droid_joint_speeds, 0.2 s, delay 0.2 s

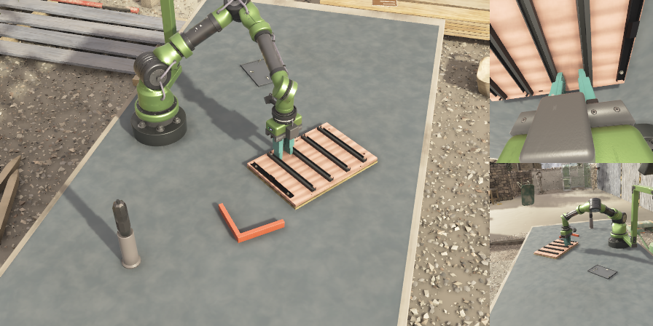R joints -46 61 -74 109 44 79 -40, 405 -36 31, 0 0 -100, -59 -81 -1, 28. Camera 716 -1380 1203, -23 71 -66, 96 29 -2

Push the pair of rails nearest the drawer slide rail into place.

[0.00, 0.00, 0.00, 0.00, 0.00, 0.00, 0.00, 0.67]
